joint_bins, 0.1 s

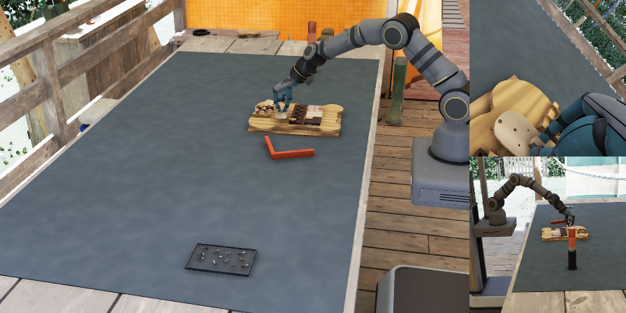R joints 21 41 -7 79 41 33 -56, 603 -189 56, 0 1 -100, 100 4 0, 0, tips 13 31 104, 13 48 105, 5 37 55. Torso joints 428. Base. Camera 258 1630 831, 24 -85 -46, -97 -25 -4

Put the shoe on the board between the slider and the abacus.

128 128 129 129 128 127 127 0 128 128 128 128 128 128 128 128 128 128 128 128 128
